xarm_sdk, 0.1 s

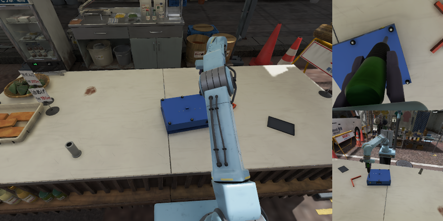R 810 -100 274, 33 0 -94, 3 -100 1, 30. Base. Camera 21 180 785, 69 -4 -72, -6 -100 0
arm.set_servo_cartesian([810.2, -99.9, 274.5, 179.5, -19.5, 2.0])
arm.set_gripper_position(357)
base.move(0.0, 0.0, 0.0)

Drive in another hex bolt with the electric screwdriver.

arm.set_servo_cartesian([810.8, -107.8, 270.5, 179.5, -19.5, 0.5])
arm.set_gripper_position(2)
